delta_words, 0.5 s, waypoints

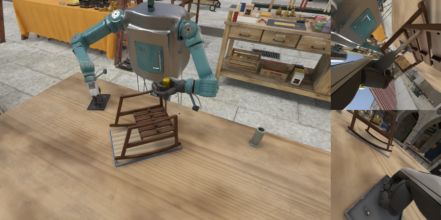R -368 679 851, 18 98 -2, 19 -5 -98, 0, tips 18 36 106, 19 57 108, 7 43 74. L -46 429 628, -93 7 -37, 37 -3 -93, 0, tips 36 -63 103, 20 -35 70, 5 -35 69. Base. Camera 678, 1 65 76, 100 -1 0

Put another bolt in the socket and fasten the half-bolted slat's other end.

R down 4 near 1 tipaway 0t500505498i501494497m500500495 L down 4 tipaway 0t499498499i502490485m500488488 B500500500
